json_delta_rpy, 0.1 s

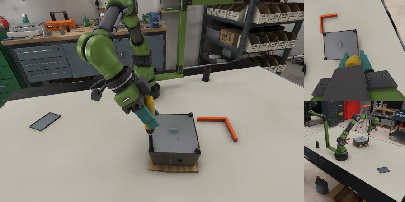R 484 -61 217, 11 49 -86, 98 -21 1, 35. Camera 825 -128 505, -82 16 -56, 22 97 -4

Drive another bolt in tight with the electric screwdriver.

{"arm": {"position": {"x": 0.0, "y": -0.1, "z": 0.0}, "grip": 0.00}}
